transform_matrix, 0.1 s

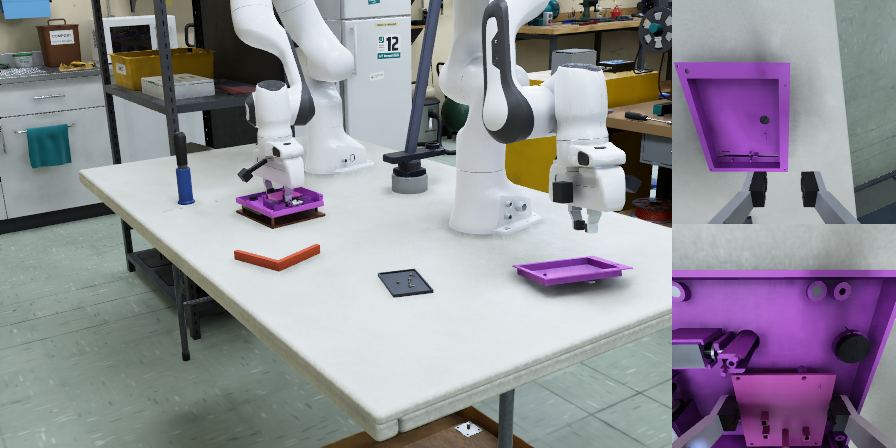R 383 -49 45, 0 0 -100, 8 -100 0, 70. L 162 758 125, 5 17 -98, 31 93 17, 28. Camera 1185 1633 555, -48 -82 -31, -86 51 -4
right matrix: 0.997 0.077 -0.001 0.383 0.077 -0.997 -0.003 -0.049 -0.001 0.003 -1.000 0.045; gripper: 0.070
left matrix: -0.949 0.311 0.054 0.162 0.316 0.934 0.165 0.758 0.001 0.174 -0.985 0.125; gripper: 0.028

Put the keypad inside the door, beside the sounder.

right matrix: 0.997 0.078 0.000 0.383 0.078 -0.997 -0.003 -0.049 0.000 0.003 -1.000 0.044; gripper: 0.060
left gripper: 0.029
